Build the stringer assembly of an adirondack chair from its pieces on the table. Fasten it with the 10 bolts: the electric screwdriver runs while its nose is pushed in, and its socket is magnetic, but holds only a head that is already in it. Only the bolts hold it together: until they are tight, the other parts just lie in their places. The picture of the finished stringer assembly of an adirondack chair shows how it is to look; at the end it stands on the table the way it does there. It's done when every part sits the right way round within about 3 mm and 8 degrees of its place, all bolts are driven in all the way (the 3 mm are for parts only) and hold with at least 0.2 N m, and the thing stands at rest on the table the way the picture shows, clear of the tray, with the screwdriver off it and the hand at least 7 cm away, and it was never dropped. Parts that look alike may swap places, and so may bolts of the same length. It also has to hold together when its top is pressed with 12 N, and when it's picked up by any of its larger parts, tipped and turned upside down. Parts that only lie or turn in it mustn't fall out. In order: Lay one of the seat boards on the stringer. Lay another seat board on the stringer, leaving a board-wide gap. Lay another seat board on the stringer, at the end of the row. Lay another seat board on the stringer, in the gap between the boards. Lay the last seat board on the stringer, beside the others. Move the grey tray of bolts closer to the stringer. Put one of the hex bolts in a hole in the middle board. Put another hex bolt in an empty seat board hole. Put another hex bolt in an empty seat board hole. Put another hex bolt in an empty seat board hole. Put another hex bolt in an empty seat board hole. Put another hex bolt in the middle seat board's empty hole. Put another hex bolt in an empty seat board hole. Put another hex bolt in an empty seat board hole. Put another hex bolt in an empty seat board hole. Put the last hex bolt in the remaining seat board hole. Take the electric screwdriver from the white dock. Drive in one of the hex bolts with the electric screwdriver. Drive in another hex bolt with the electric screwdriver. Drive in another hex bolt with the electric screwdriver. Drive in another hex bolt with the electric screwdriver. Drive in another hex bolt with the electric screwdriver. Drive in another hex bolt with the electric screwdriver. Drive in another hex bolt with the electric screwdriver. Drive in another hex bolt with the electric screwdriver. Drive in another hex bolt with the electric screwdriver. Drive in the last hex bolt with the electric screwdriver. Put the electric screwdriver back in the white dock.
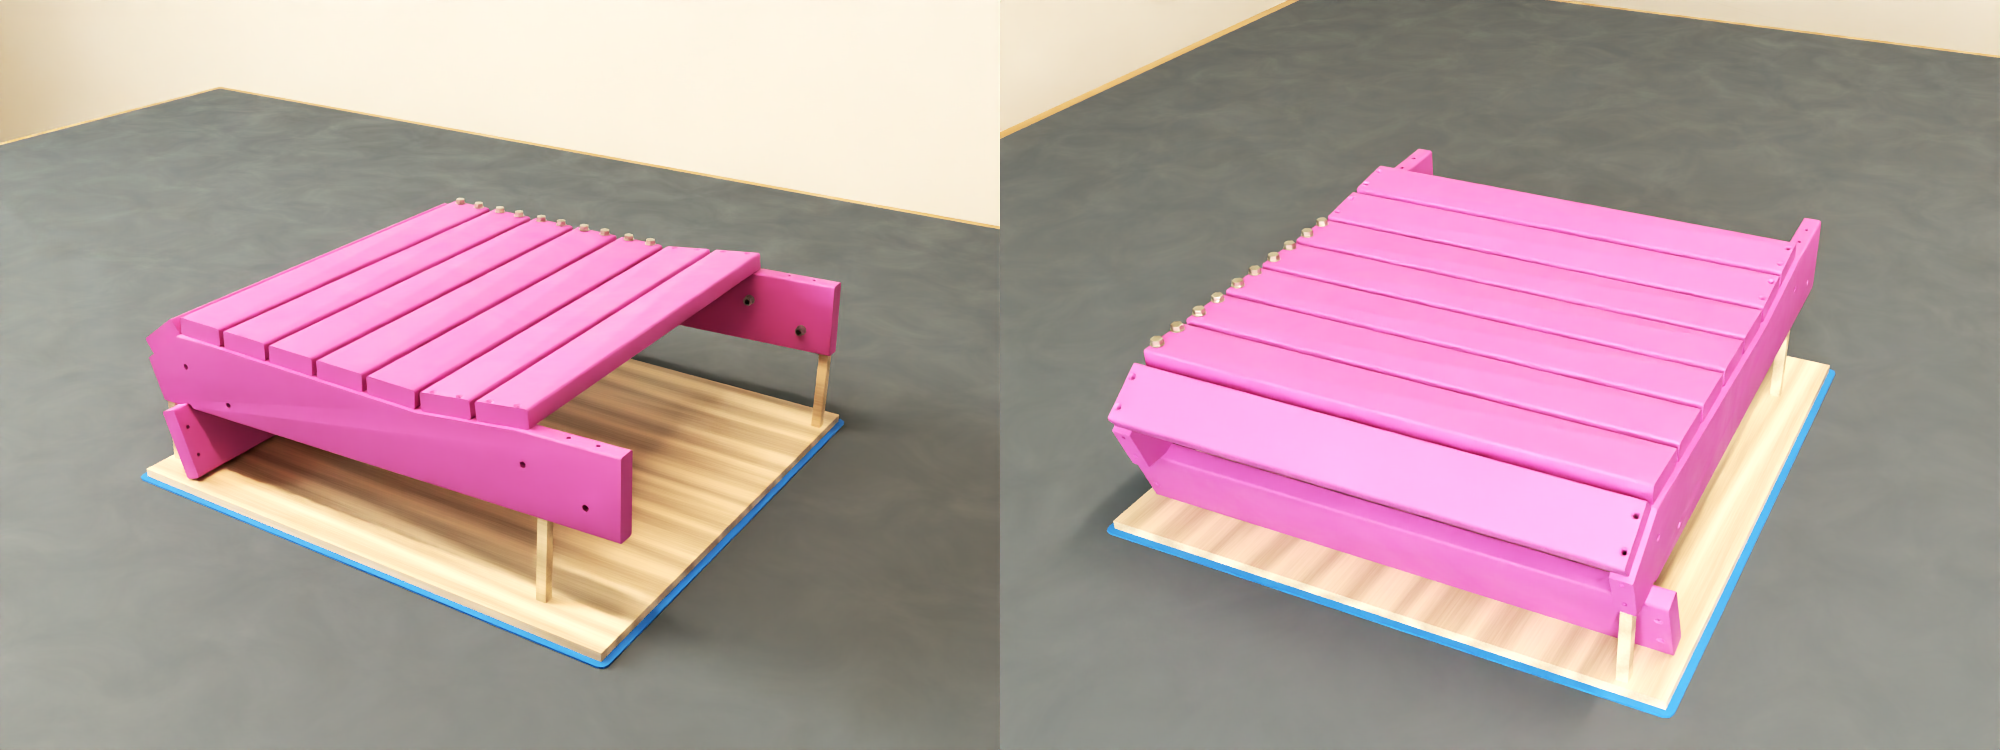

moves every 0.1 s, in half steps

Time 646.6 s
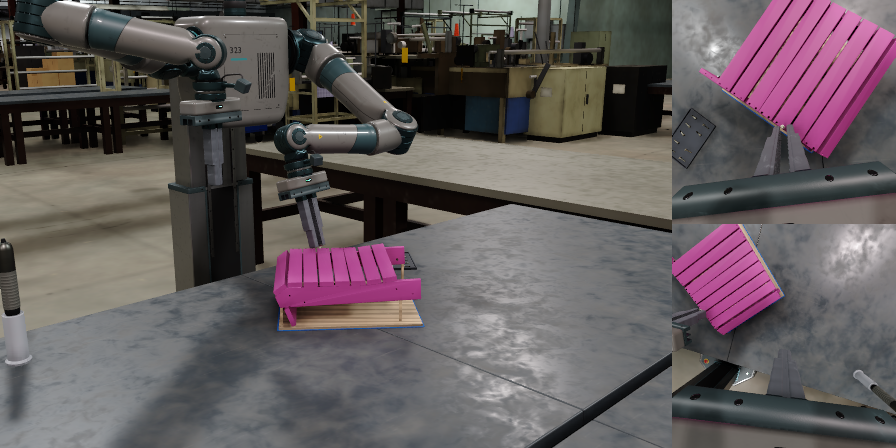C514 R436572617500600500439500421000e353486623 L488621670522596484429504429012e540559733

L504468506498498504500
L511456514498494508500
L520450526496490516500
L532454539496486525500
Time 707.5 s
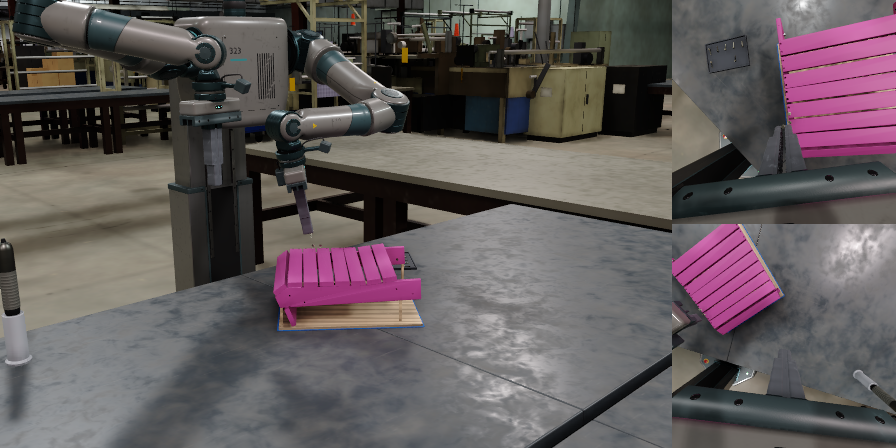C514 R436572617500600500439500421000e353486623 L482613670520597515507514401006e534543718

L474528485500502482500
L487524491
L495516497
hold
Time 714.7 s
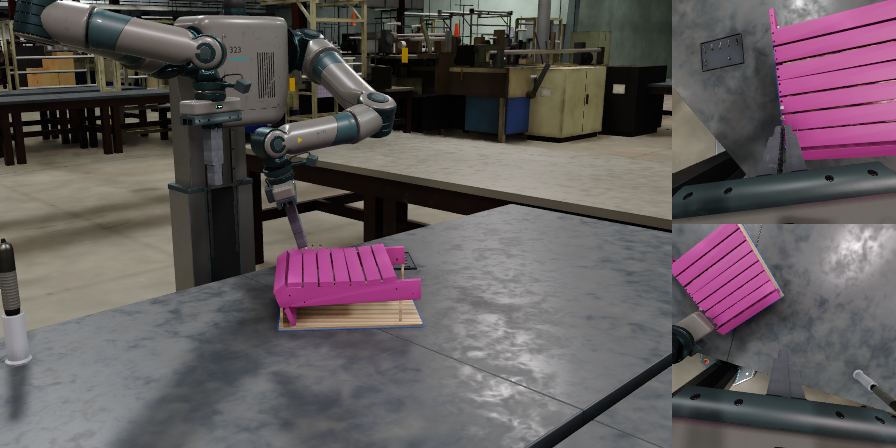C514 R436572617500600500439500421000e353486623 L479620669526595515507514401006e525545715

hold
hold
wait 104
L500498504500500500514
L500498504500500500506
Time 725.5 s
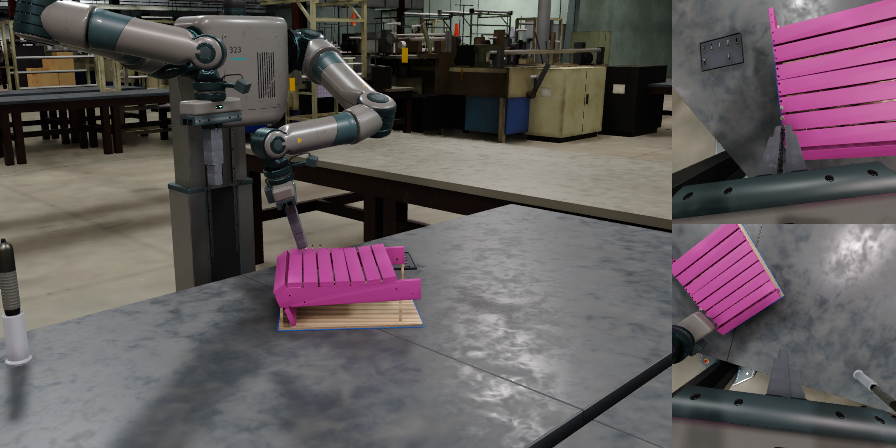C514 R436572617500600500439501421000e353486623 L479620668526595515507514401014e525545715

hold
hold
hold
hold
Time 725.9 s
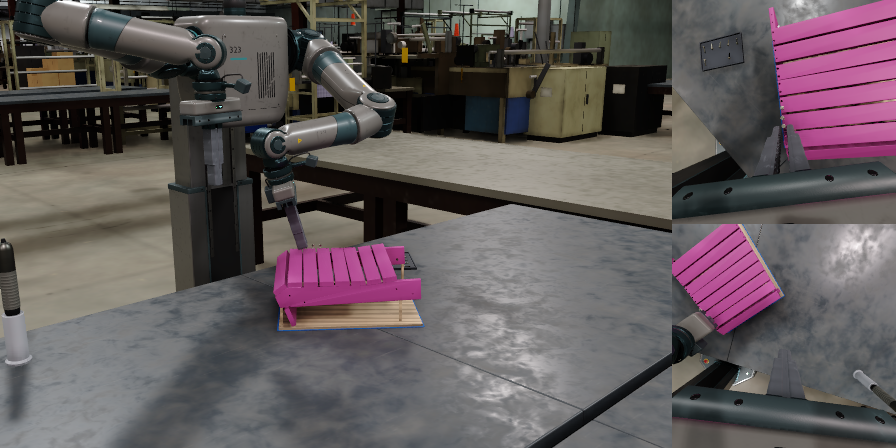C514 R436572617500600500439500421000e353486623 L479620669526595515507514401012e525545715

L501496503
L501486503
L502474505
L507460513500500504500
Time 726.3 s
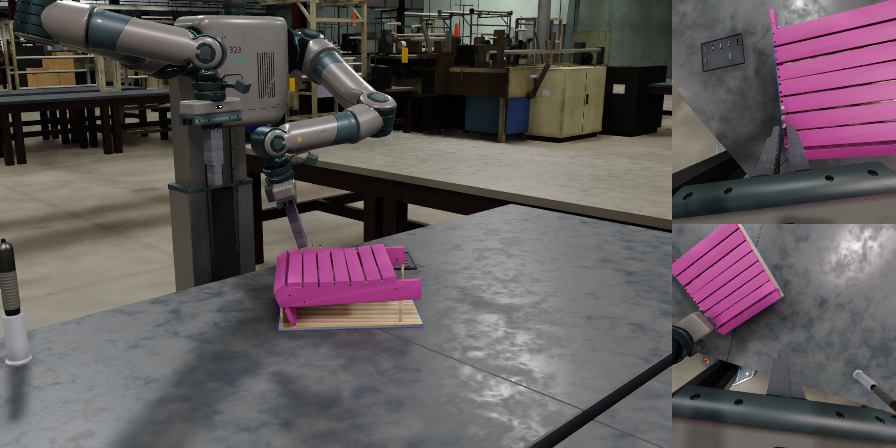C514 R436572617500600500439501421000e353486623 L479619669526595515507514401012e525545715

L516452522499500511500e546466510
L534450540498500521500e585458532
L552452557496498529500
L567460572496498538500
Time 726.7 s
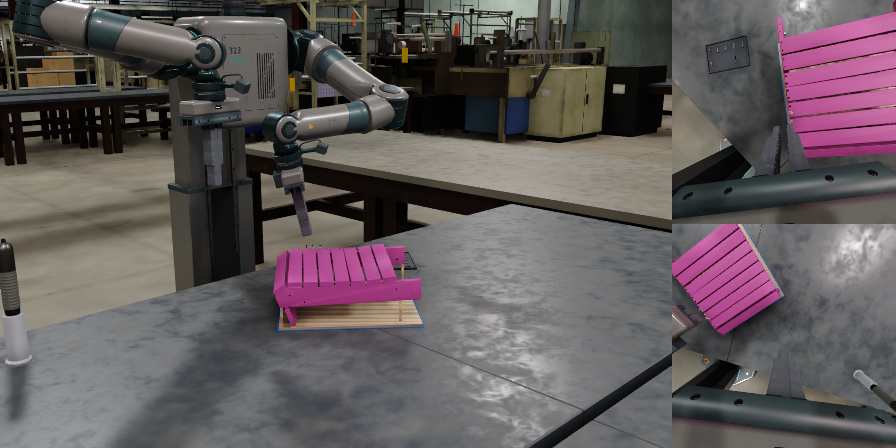C514 R436572617501600500439501421000e353486623 L483612673518597514506513401012e536540719

L577470579496498543504
L581480584497498546500e635512640
L583488584496498547500
L585494585496498547497
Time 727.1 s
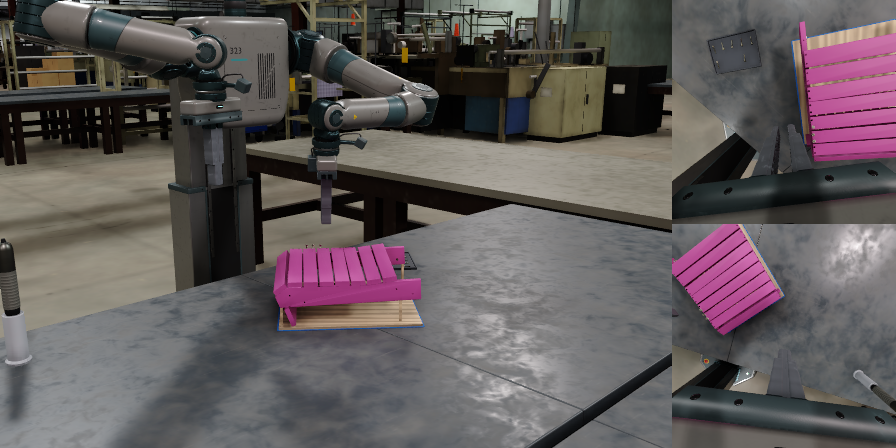C514 R437572617500600500439501421000e353486623 L495609685495599512504512401016e557541738

L584498587495498549500
L585502588495498549500
L585506590495498549500
L585508588494498546500
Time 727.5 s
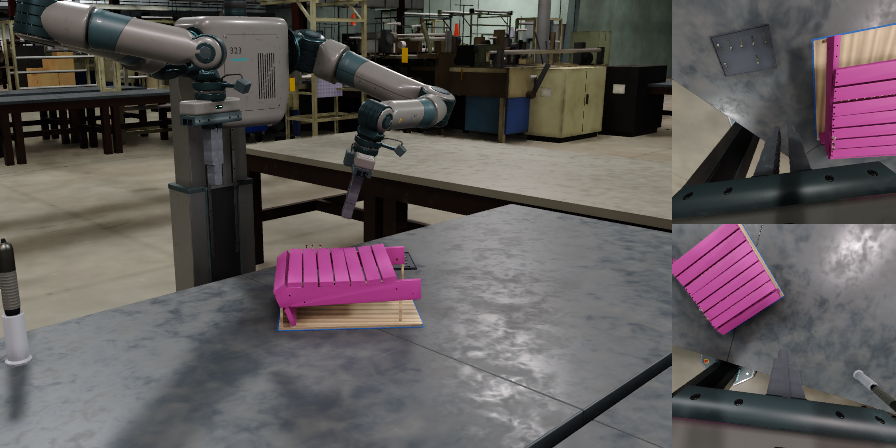C514 R436572617501600500439501421000e353486623 L508609698470595509502510401013e571545765

L585510584494498546500
L585516581493498546500
L583524580492498547500
L580528581492498547500
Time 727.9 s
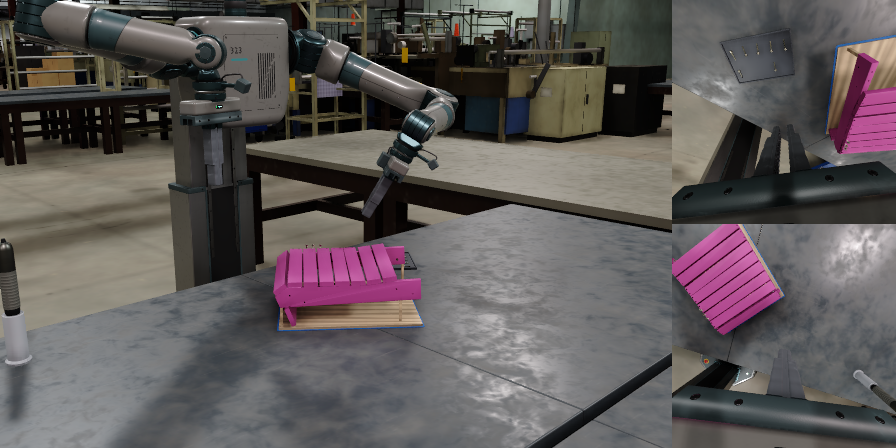C514 R436572617501600500439501421000e353486623 L520611710447585505501507400013e576548789

L581532584493498546500
L578538584493498546500e494520587
L577548584492496543500
L570564578493496541500
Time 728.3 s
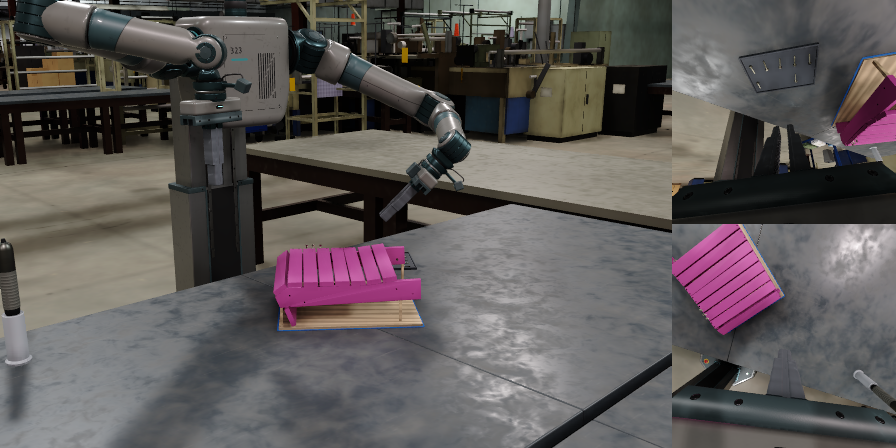C514 R437572617500600500439501421000e353486623 L533617723428569502501503400013e575551805

L562574567492496538500
L552582556494498533500
L540584545494498526500
L528580530496500516500
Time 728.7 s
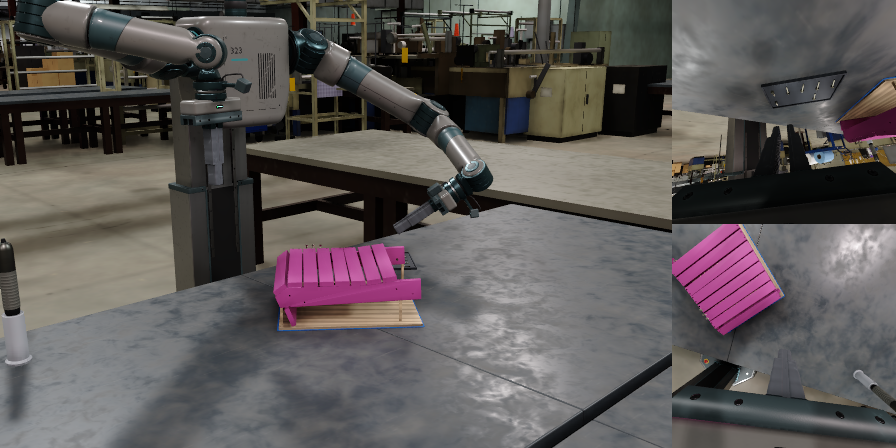C514 R437572618500600500439500421000e353486623 L542629732416554498503500400013e572558807

L517572520497500510500
L508556511
L503542508
hold
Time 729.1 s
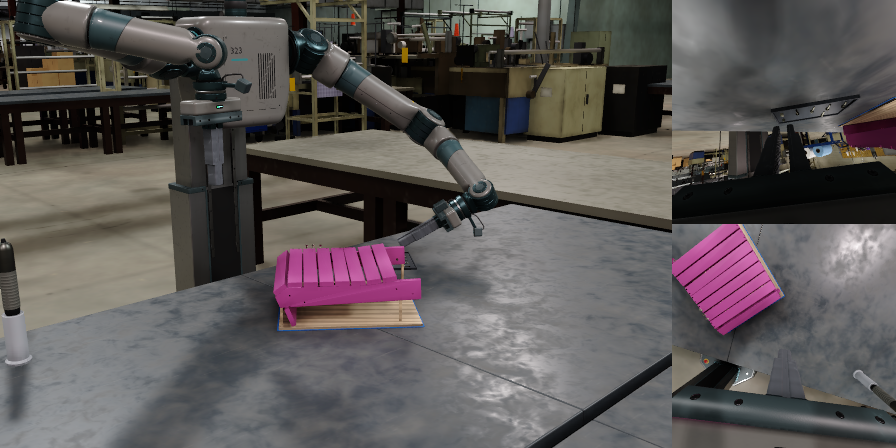C514 R437572617500600500439500421000e353486623 L544639734413550497503498400013e568564803

hold
L499504502
hold
hold
hold
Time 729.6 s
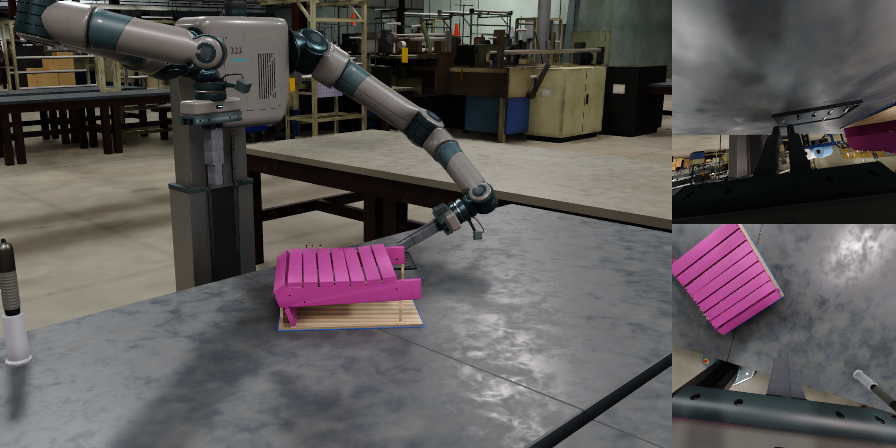C514 R437572617500600500439500421000e353486623 L544640734414551497503499400013e568565803

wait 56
L499502502
L500508500500500500497
L500510500500500500507
L500512500
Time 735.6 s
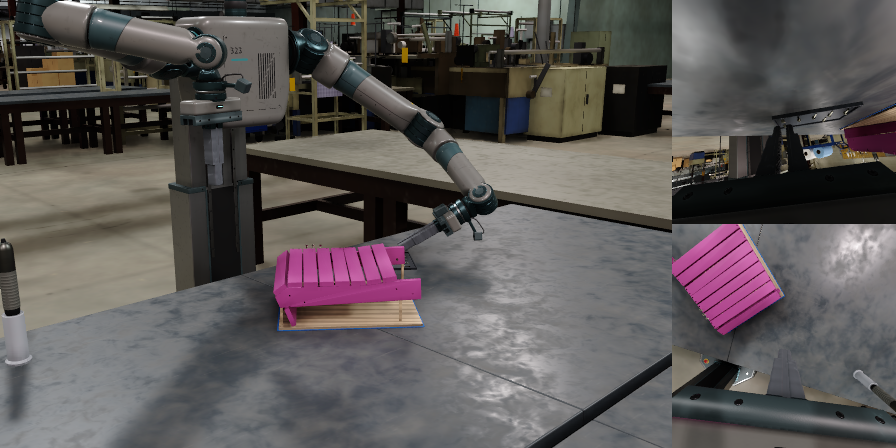C514 R437572617500600500439500421000e353486623 L544641734414550497503499400010e568565802

L501508498
L502504496
L500502496
L501500494
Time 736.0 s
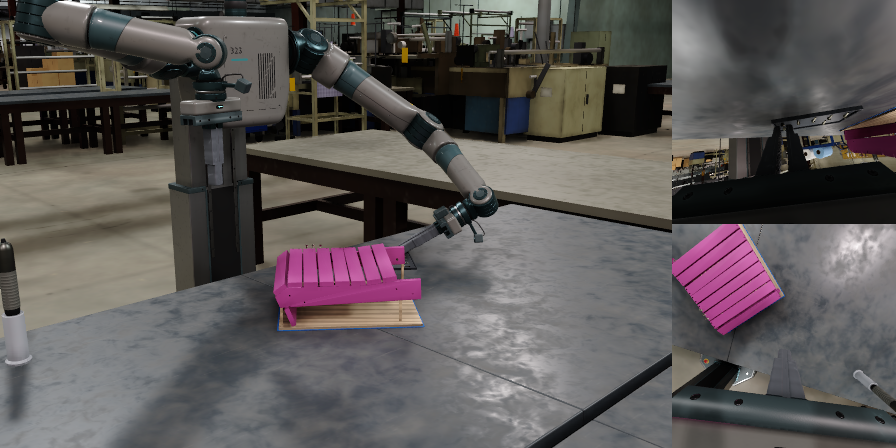C514 R437572617500600500439500421000e353486623 L545643734414550497503499400010e567566801

hold
L500498500
L501500503
L500502504
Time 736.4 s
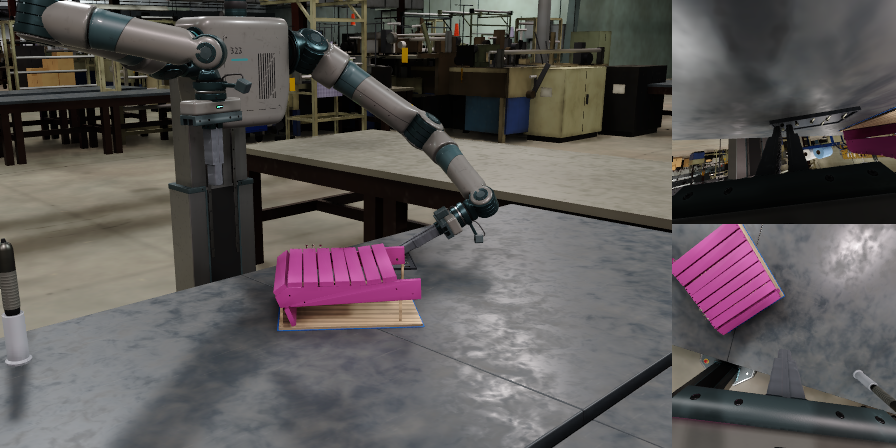C514 R437572617500600500439500421000e353486623 L545643733414551497503499400010e567566800

L500504504
L499504502
hold
hold
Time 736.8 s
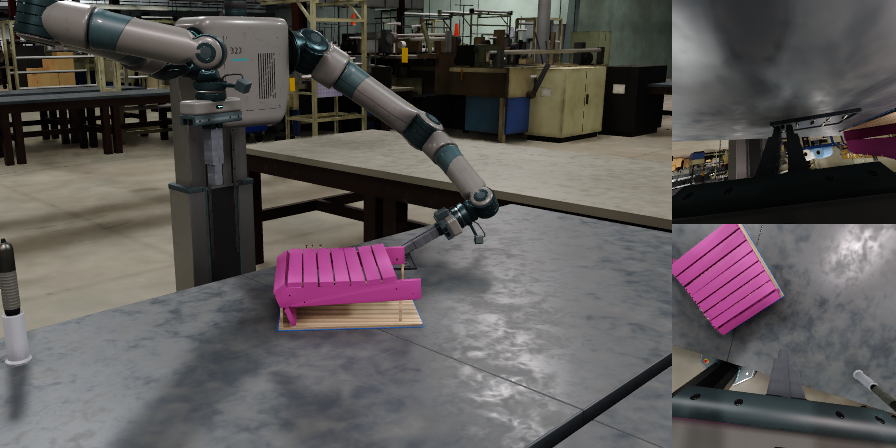C514 R437572617500600500439500421000e353486623 L545644733414550497503499400010e567566800

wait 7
L499498502500500500490
hold
hold
hold
hold
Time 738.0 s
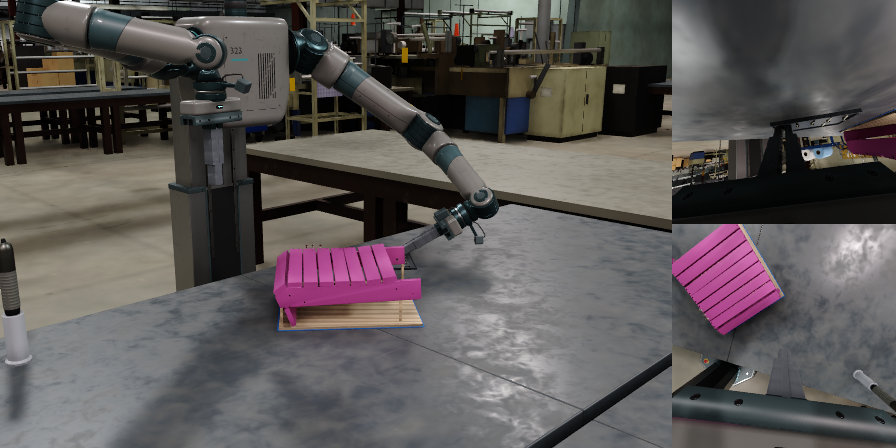C514 R437572617500600500439500421000e353486623 L545644733414550497503499400006e567566799

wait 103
L499496502
L499484502
L499470502
L496448500499500497500e519472521
L490430497497500496500
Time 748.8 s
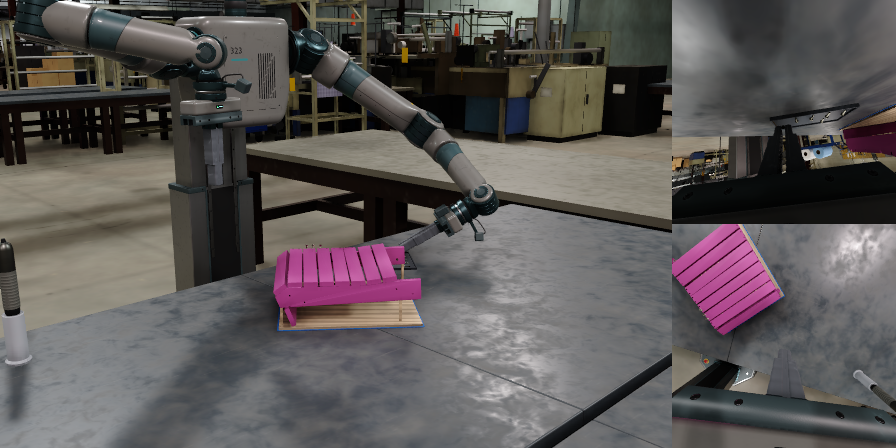C514 R437572617500600500439500421000e353486623 L545640733414551497503499400006e568565801

L477410484495502488500
L463400470491502482500
L449400454489504474500
L439410444487504469500
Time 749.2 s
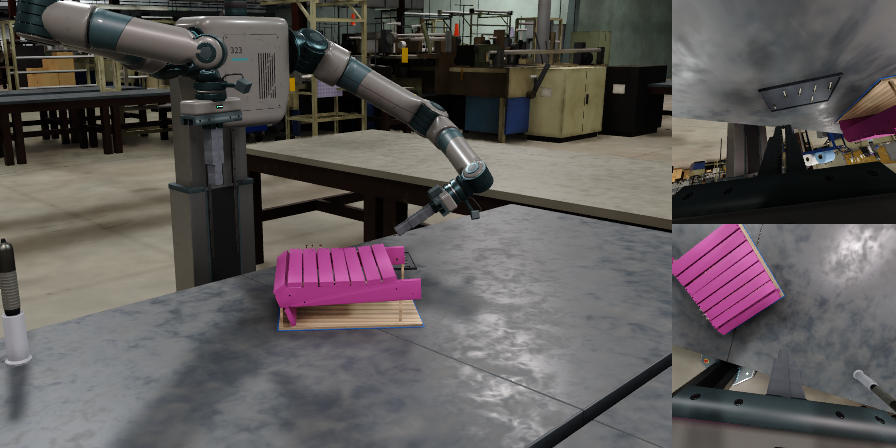C514 R437572618500600500439500421000e353486623 L541627730419558496501495400006e572557808

L429422437485506463500
L420432433484506461500e519462480
L415442428483508458500
L413452424483508458500
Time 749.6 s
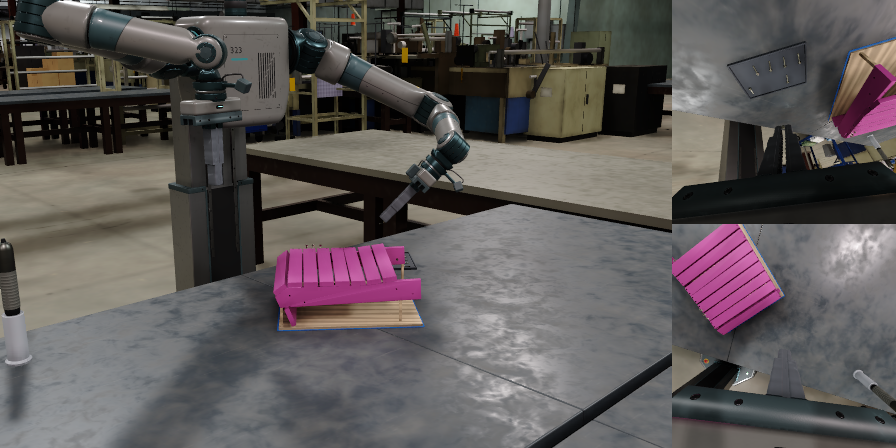C514 R437572617500600500439500421000e353486623 L530616719432573494496488401006e575551807

L412460422484510456500
L412468422486510457500
L414472423487510455500
L416478422487510455500
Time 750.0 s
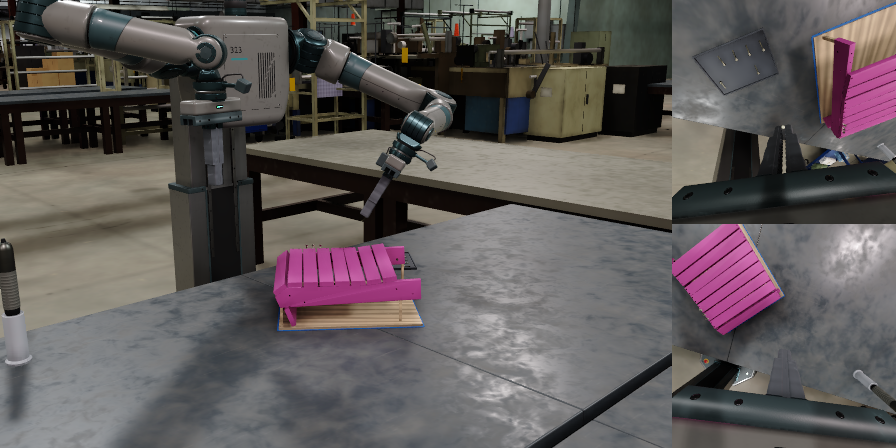C514 R437572617500600500439500421000e353486623 L516611707450586492487483402006e576549794

L415480424488512453500
L415482424488512453500
L414484423490514453500
L415486424492514453500e440484326
